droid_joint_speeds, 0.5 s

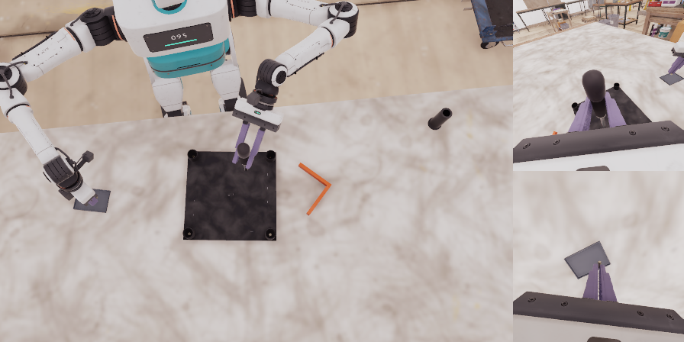R joints 114 57 -118 86 -82 80 -101, 531 -399 65, 12 -6 -99, 80 59 6, 4. L joints 111 53 -88 112 -98 53 -147, 571 107 273, 67 -47 -57, -58 -82 0, 29. Torso joints 215. Base. Camera 903 79 1375, -26 5 -96, 22 98 -1

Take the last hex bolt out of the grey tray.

[0.01, 0.12, 0.13, 0.48, 0.22, -0.50, 0.98, 1.00, 0.01, 0.00, 0.01, -0.01, 0.02, 0.01, -0.01, 1.00, -0.006, 0.000, 0.000, 0.000]
